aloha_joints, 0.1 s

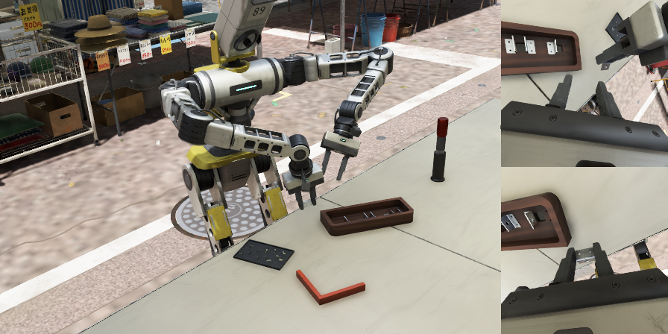R joints 92 15 -109 86 -74 63 79, 428 16 83, -12 21 -97, -23 -96 -18, 30. L joints 100 62 -116 126 -96 35 34, 403 125 138, 28 -56 -78, -54 -76 35, 42. Torso joints 375. Base. Camera 1668 -807 930, -80 41 -43, 48 87 -6
[1.739, 1.086, -2.019, 2.192, -1.676, 0.617, 0.596, 0.38, 1.611, 0.256, -1.902, 1.500, -1.298, 1.099, 1.378, 0.27, 0.375, 0.000, 0.000, 0.000]

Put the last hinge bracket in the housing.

[1.625, 1.056, -2.001, 2.211, -1.929, 0.368, 0.497, 0.38, 1.534, 0.384, -1.820, 1.499, -1.158, 1.047, 1.414, 0.21, 0.375, 0.000, 0.000, 0.000]
